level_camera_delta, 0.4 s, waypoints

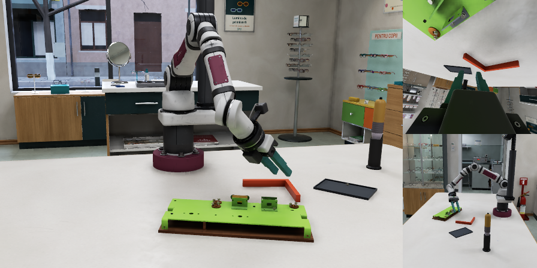R 200 298 993, 58 67 47, -69 9 72, 29. Camera 385, 0 20 98, 100 -1 0

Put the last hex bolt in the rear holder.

R586506551475454515500
